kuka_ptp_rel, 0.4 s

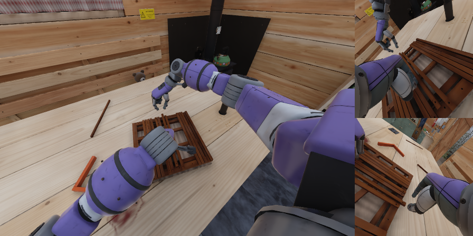R joints 97 45 -64 56 108 -72 -70, 612 -272 85, 1 4 -100, 33 94 4, 11, tips 15 28 124, 15 65 125, 6 43 74, -10 40 66. L joints 73 0 -74 107 16 -90 49, 395 -178 57, 0 0 -100, -83 56 0, 0, tips 21 -44 80, 17 -48 125, 6 -44 74, -10 -40 66. Torso joints 379. Base. Head -37 45. Camera 167 -49 500, 56 -42 -71, -60 -80 0

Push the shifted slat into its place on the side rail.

R: GRIP(10.3)
L: PTP_REL {A1 -0.19, A2 -0.02, A3 -0.16, A4 -0.60, A5 -0.22, A6 0.64, A7 -0.08}
